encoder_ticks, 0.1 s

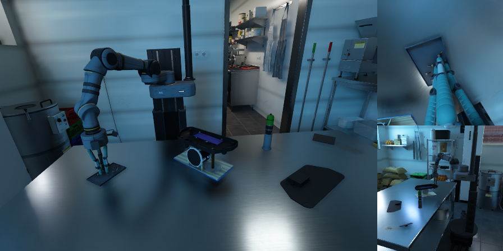R joints 26 5 69 84 -7 31 -33, 554 -287 16, 0 1 -100, -12 -99 -1, 17. Torso joints 817. Base. Camera 1294 107 512, -93 3 -37, 5 100 -5
2347,2110,2835,3007,1963,2400,1672,17,817,0,0,2048

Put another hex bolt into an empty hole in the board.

2347,2110,2838,3005,1963,2400,1672,8,817,0,0,2048
